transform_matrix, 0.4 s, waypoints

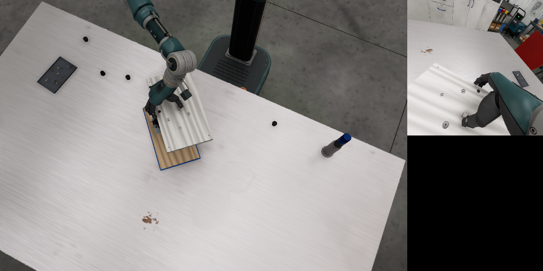R 651 -34 189, 5 22 -97, 69 -71 -13, 82, tips 15 -2 124, 24 95 125, 6 95 125, -10 43 56, -22 41 51. Base. Camera 1006 275 1310, -28 -13 -95, -44 90 1
matrix: 0.719 0.693 0.053 0.651 0.668 -0.710 0.223 -0.034 0.192 -0.125 -0.973 0.189; gripper: 0.082; thumb: 0.015 -0.002 0.124; index: 0.024 0.095 0.125; middle: 0.006 0.095 0.125; ring: -0.010 0.043 0.056; little: -0.022 0.041 0.051
base: 0.000 0.000 0.000

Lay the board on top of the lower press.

matrix: 0.710 0.701 0.058 0.693 0.673 -0.701 0.236 -0.053 0.206 -0.129 -0.970 0.186; gripper: 0.067; thumb: 0.018 0.040 0.120; index: 0.021 0.069 0.125; middle: 0.006 0.073 0.122; little: -0.021 0.041 0.051
